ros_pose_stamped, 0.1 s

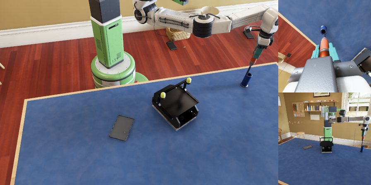R 912 314 1008, 1 -1 -100, 47 -88 1, 30. Base. Camera 1204 -844 1819, -49 44 -75, 67 74 0
pose: {position: {x: 0.9124, y: 0.3140, z: 1.0080}, orientation: {x: 0.970, y: 0.244, z: 0.006, w: 0.006}}
gripper: {position: 0.0300}
base: {forward: 0.0000, left: 0.0000, turn_left: 0.000}

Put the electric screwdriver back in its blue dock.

pose: {position: {x: 0.9125, y: 0.3142, z: 1.0043}, orientation: {x: 0.970, y: 0.245, z: 0.008, w: 0.006}}
gripper: {position: 0.0004}
base: {forward: -0.0002, left: -0.0001, turn_left: 0.000}
